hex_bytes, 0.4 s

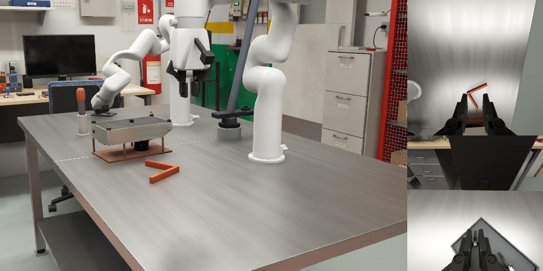R -547 408 2266, -43 57 70, 85 1 52, 11. L -37 148 1153, 0 100 0, -87 0 -50, 25. Camera 439, 0 23 97, 100 0 0

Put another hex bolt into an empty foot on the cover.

95C7B56068247857A9EC0801800800800800800B73
